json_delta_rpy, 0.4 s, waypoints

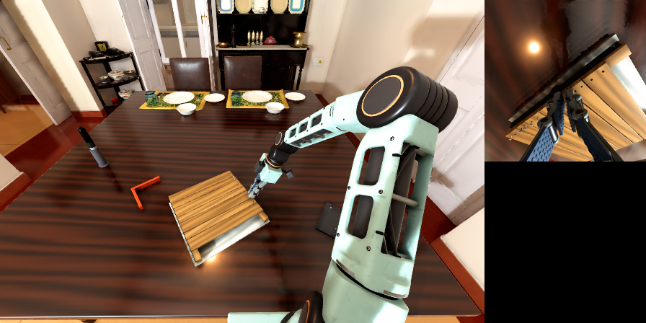R 520 87 67, 0 37 -93, -100 -7 -3, 6. Base. Camera 4 134 688, 76 -1 -66, -1 -100 0

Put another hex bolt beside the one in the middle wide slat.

{"arm": {"position": {"x": -1.1, "y": 0.1, "z": -1.4}, "rotation": {"roll": -0.1, "pitch": -0.1, "yaw": -0.1}}, "base": {"forward": 0.0, "left": 0.1, "turn_left": 0.0}}
